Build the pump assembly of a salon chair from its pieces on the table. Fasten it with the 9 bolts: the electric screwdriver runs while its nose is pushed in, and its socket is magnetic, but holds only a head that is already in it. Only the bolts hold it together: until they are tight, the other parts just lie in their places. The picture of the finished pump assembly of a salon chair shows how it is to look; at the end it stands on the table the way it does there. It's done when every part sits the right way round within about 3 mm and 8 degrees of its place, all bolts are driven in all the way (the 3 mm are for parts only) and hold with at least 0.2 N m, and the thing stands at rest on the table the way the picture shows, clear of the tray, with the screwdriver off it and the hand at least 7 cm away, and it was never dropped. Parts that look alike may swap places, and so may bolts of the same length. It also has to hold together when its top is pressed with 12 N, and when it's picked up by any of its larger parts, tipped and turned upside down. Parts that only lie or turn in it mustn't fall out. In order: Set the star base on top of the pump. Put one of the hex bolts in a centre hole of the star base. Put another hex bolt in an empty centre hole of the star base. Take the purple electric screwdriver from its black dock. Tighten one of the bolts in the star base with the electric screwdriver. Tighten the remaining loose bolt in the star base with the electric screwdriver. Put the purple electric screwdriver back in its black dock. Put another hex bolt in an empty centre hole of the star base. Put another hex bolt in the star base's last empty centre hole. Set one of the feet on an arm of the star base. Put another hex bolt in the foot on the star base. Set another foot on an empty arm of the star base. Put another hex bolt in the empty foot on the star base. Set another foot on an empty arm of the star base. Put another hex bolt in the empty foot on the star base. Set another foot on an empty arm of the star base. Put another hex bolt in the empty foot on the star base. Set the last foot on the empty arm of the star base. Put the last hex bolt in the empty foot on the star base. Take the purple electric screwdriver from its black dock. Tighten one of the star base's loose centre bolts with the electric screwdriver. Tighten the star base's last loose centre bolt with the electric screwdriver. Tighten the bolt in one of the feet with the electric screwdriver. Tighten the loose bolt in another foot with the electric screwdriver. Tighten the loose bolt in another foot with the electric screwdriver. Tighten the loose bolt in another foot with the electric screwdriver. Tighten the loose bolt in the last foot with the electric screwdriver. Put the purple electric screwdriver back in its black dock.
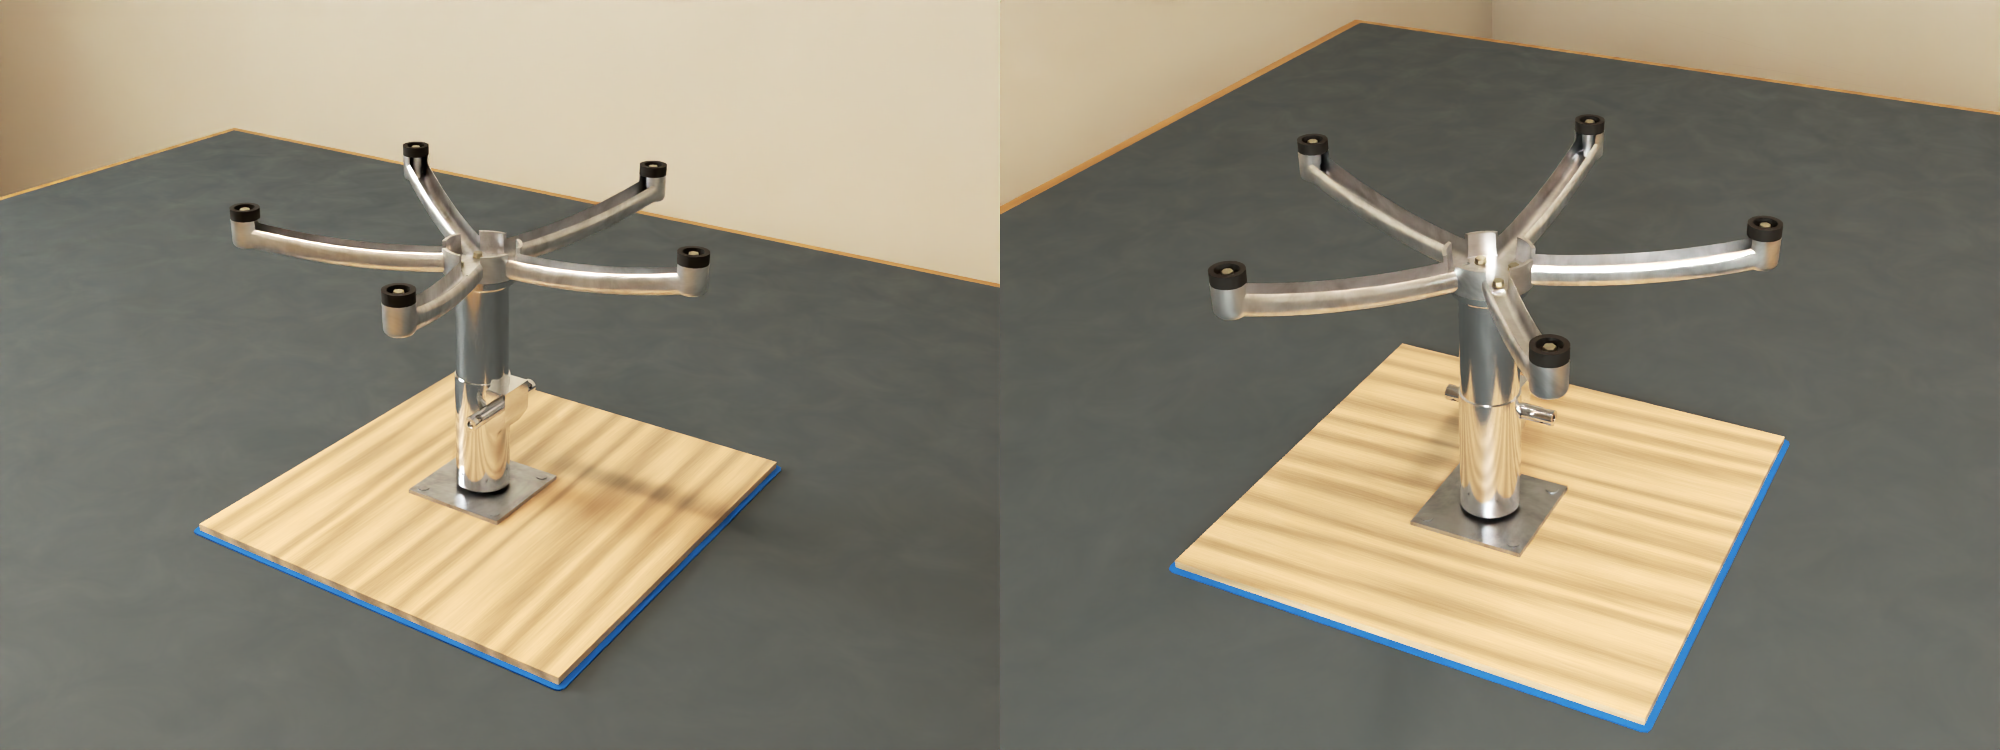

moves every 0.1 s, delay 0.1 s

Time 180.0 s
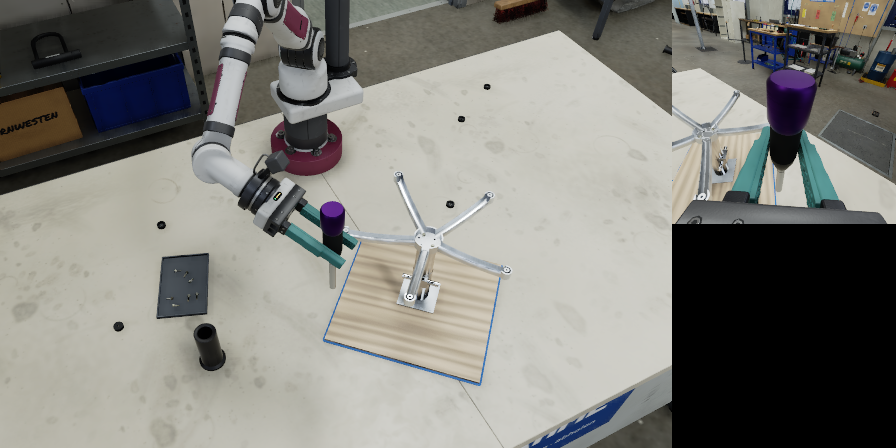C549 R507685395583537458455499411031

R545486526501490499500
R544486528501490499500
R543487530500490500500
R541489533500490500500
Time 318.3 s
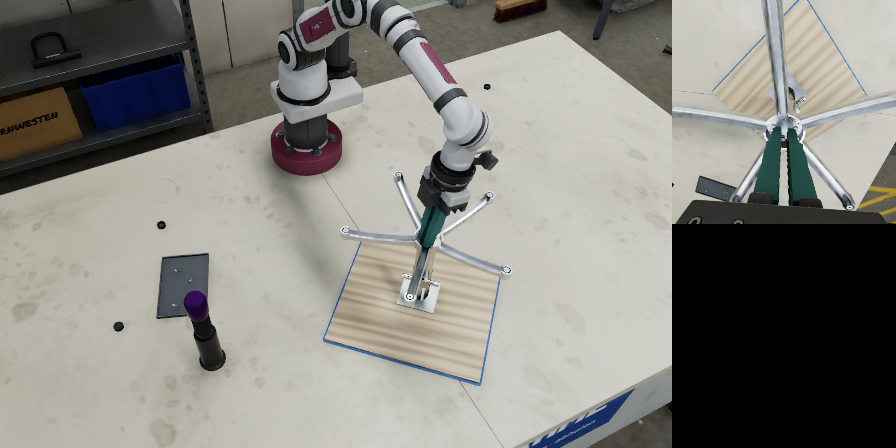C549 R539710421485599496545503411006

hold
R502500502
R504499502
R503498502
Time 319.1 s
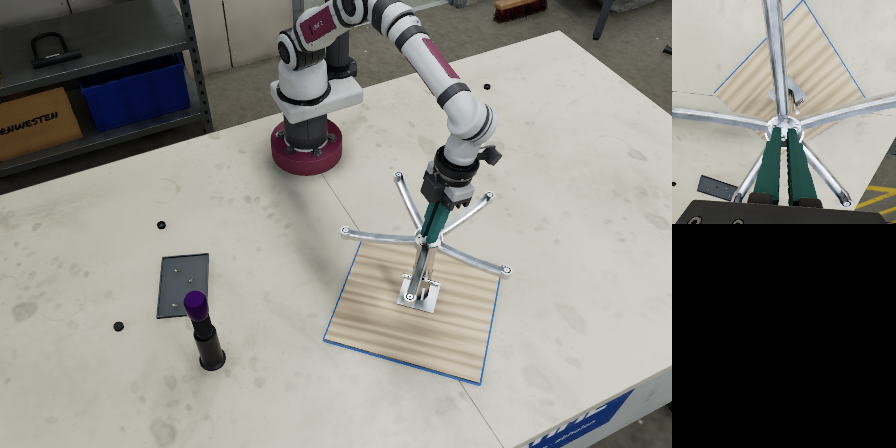C549 R540708422486599495545502411006

R503484508501498499500
R506486515503496497500
R509493522505494495500
R512504530507492493500
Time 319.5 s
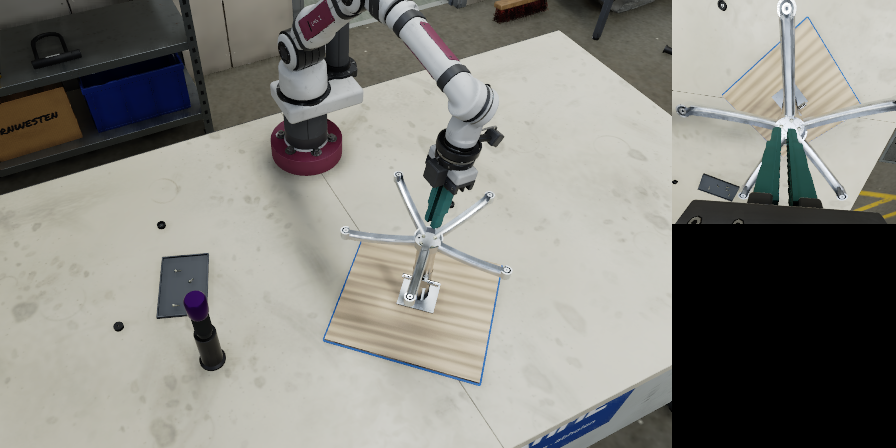C549 R542702426489599497549503413006

R514514537508490492500
R515521540509489491500
R515525540509489491525
R515527541509490491500
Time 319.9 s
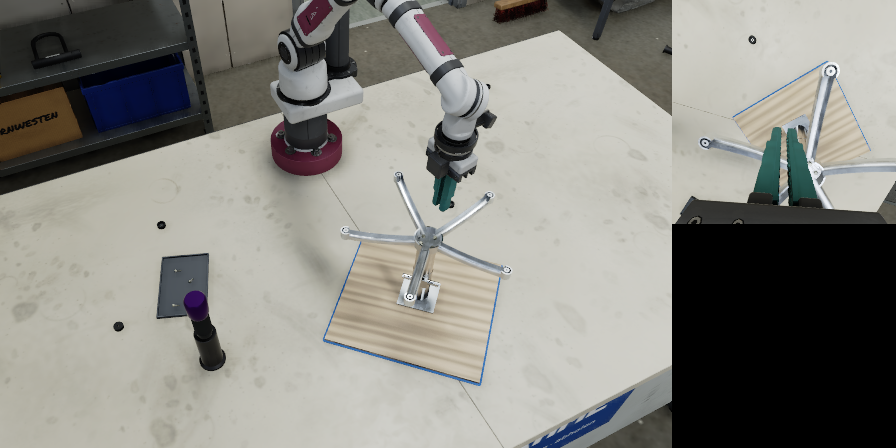C549 R548708442501600507562505422006

R515529542509490490500
R515529540509489490500
R515528539509489490500
R515528539508490491500
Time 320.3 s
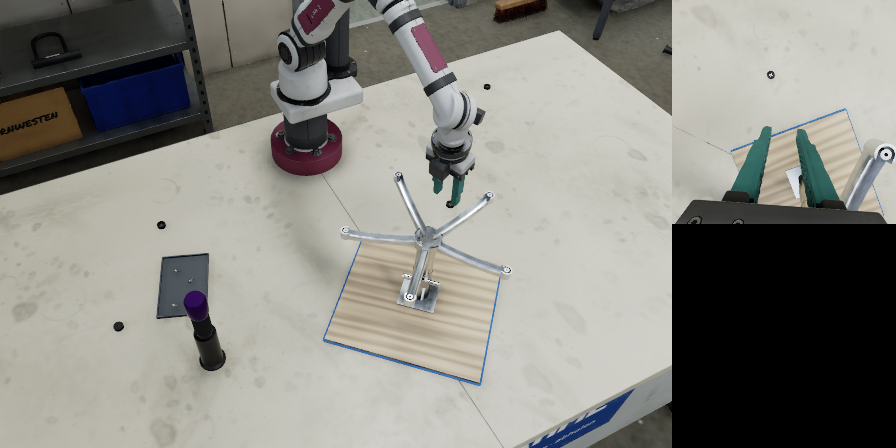C549 R555720459511597520574505433031

R515528539508490491500
R515530538508490491500
R513532535508491492500
R511532530507492493500
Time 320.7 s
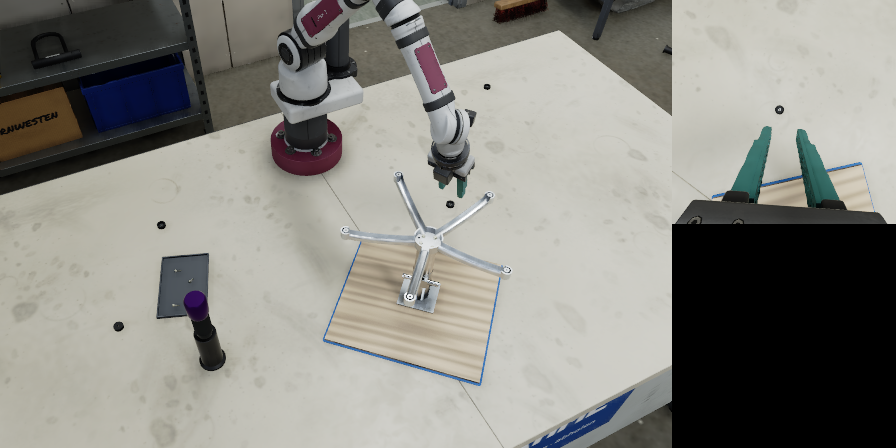C549 R561733475519593533583502445031

R509530523505494494500
R506525515503496496500
R503519508502498497500
R501512503
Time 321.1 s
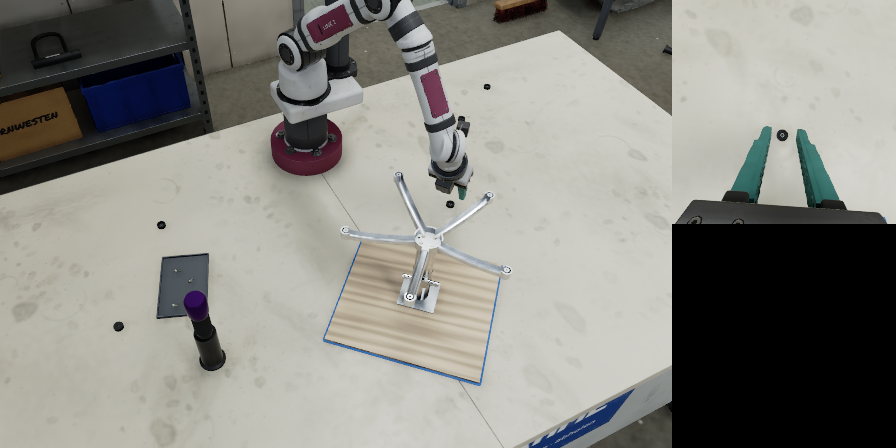C549 R564744484522589540588500452031

R500507501
R500503501500500500500
hold
hold
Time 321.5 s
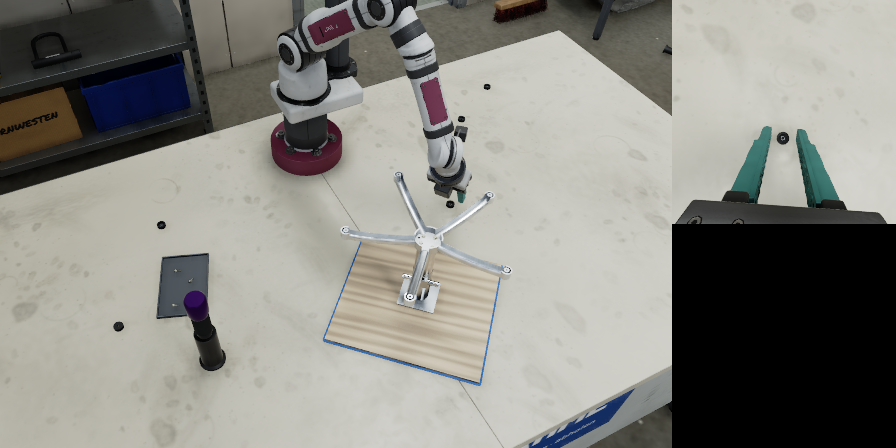C549 R564747484523588541588499452031

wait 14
R499501500
R499503500
R500506501
R500508501
R500508500
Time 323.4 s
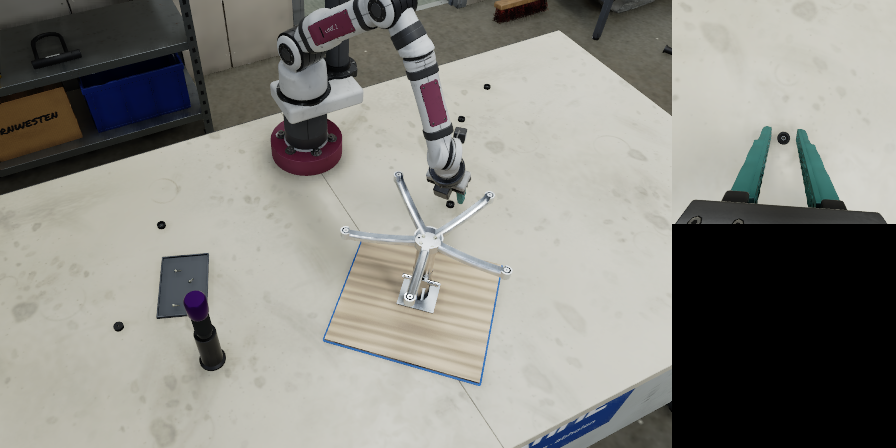C549 R564748484523588541588499452031

R500507500
R500505500
R500503500
hold
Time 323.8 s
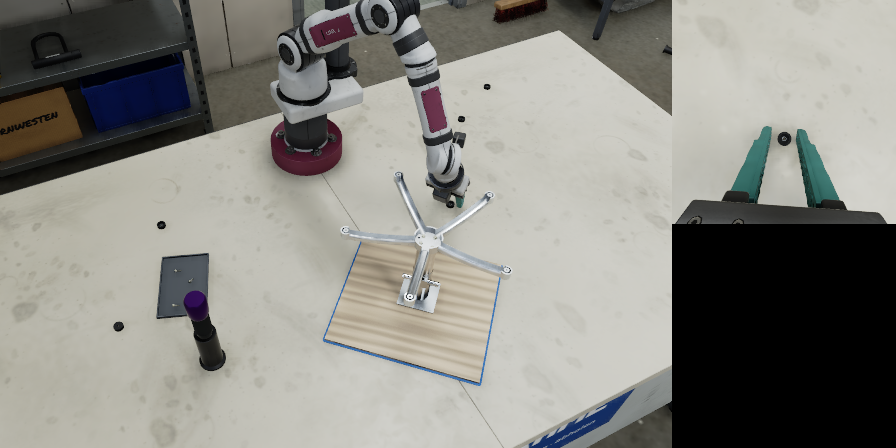C549 R564751485523588541588499452031

hold
hold
R500500500500500500468
hold
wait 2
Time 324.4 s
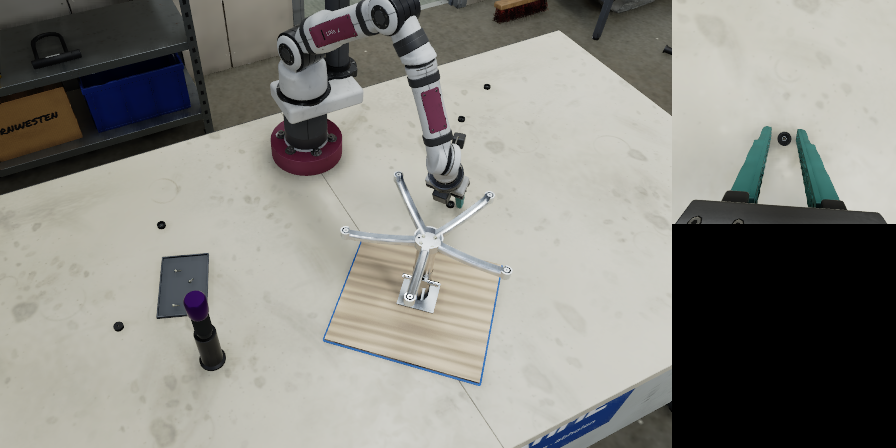C549 R564752484523588541588499452028

hold
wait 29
R500499500
R501497500
R501492499
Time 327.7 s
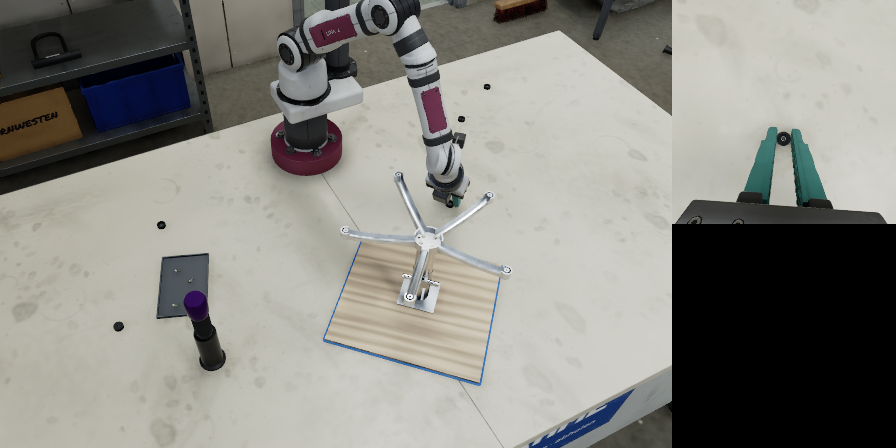C549 R564751484523588541588499452017

R501485497500501500500
R501477493500504500500
R500470489500506500500
R501464484501508500500
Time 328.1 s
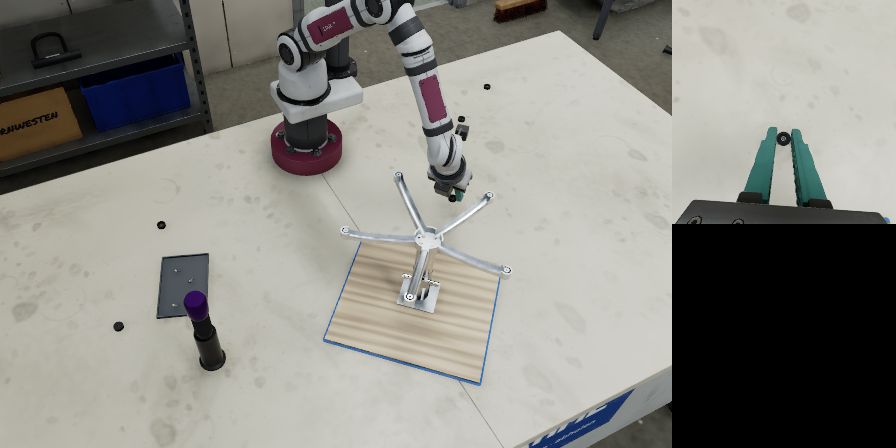C549 R564744482525588539586499449017

R501460480501510500500
R501457476500512500500
R502456475500513500500
R502458473500514500500
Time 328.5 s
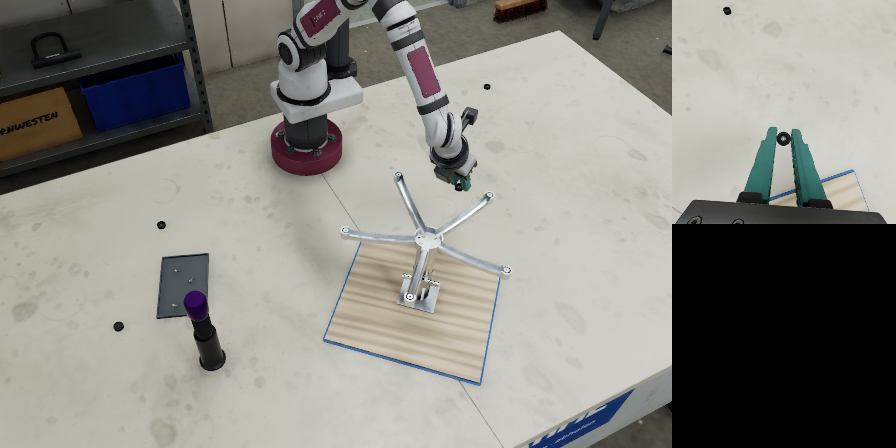C549 R565726473531588535577499436017

R502460470500514500500
R501460469500515500500
R501460468500516500500
R501462465500518500500
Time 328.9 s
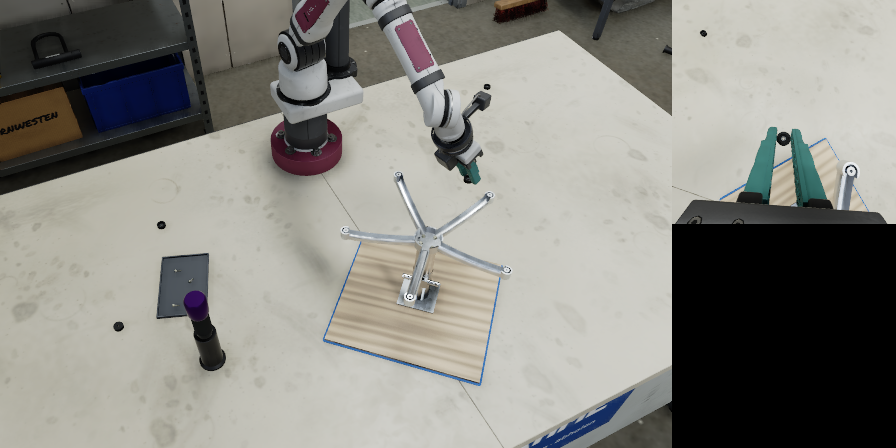C549 R565709461538588528561499421017

R501466461500519500500
R500472457500521499500
R500479454500523499500
R501487451499524500500
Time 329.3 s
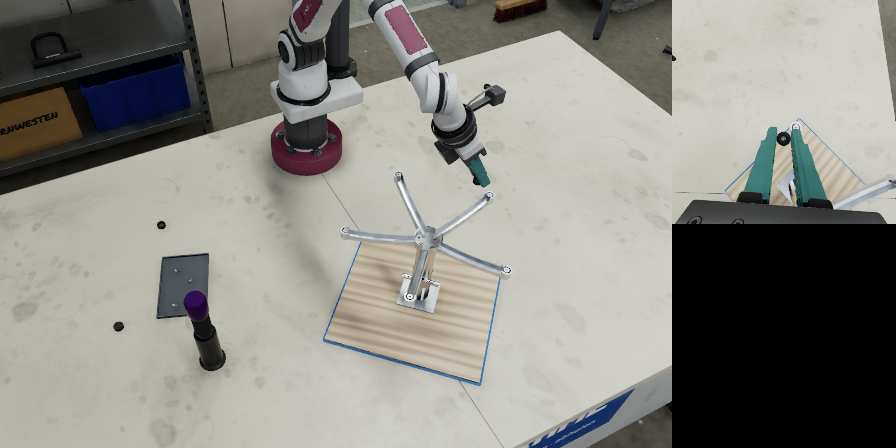C549 R565695444544588517536500407017

R501495448499526500500
R500501446499527500500
R499504445499527499500
R499507448498526499500
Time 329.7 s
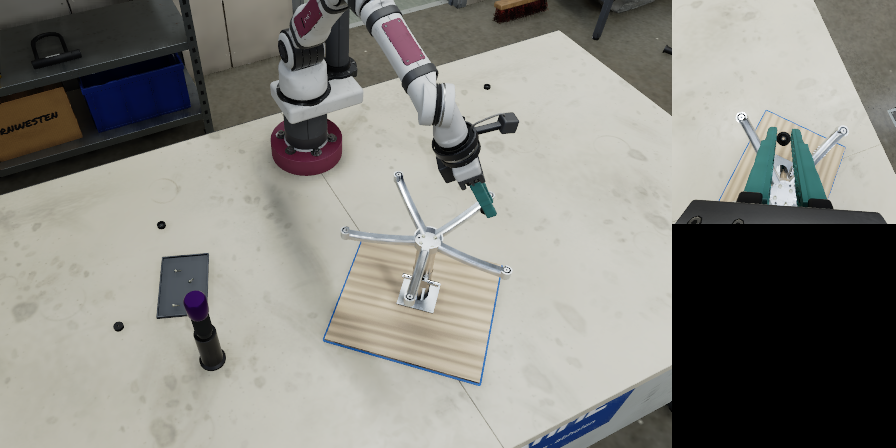C549 R565693422547588501501501400017

R500509453498524500500
R503511462499519500500
R505511473499513499500
R505510483498508499500
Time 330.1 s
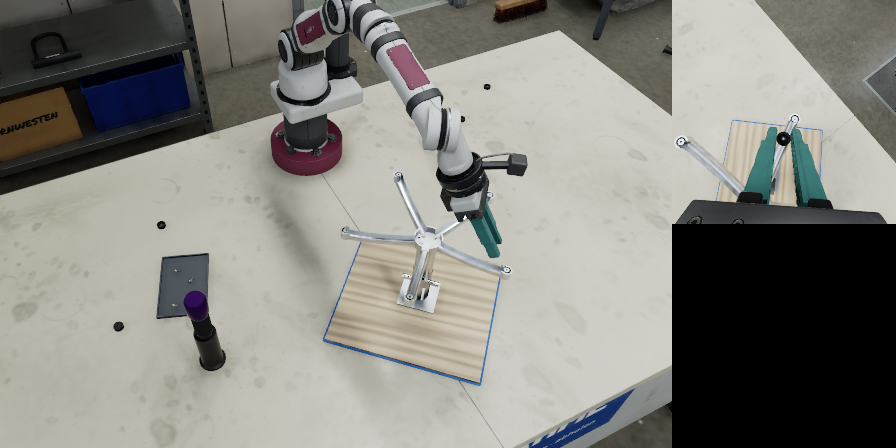C549 R565697405545588487471500404017

R505507491
R504505497
hold
hold
